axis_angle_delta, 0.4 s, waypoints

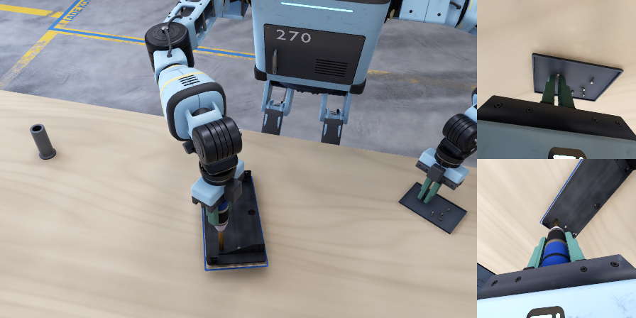R 637 -119 200, 0 0 -100, -93 37 0, 35. L 327 363 17, 21 -15 -97, 57 82 -1, 8. Base. Camera 1185 43 959, -67 -15 -72, -23 97 1

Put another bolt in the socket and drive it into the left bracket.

right position: 0.0 0.0 0.2; rotation: -0.39 0.85 -0.35 0.1; gripper: 2.5
left position: -0.1 0.1 -0.1; rotation: -0.10 0.99 0.02 0.4; gripper: 0.0
base: 0.0 0.0 0.0
